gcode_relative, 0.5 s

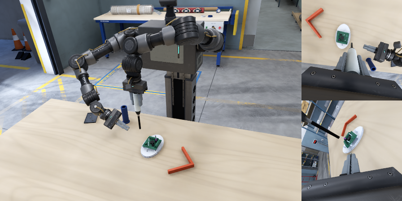R 493 -107 73, 0 90 -43, 76 -28 -58, 2. L 502 -13 267, 0 0 -100, 0 -100 0, 30. Base. Camera 1323 507 865, -75 -40 -52, -43 90 -7

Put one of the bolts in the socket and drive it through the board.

T1 G91 G1 X7.7 Y62.8 Z6.7 A6.7 B-33.0 C9.7 S0.0
T2 G91 G1 X0.0 Y0.0 Z0.0 A0.0 B0.0 C0.0 S20.1
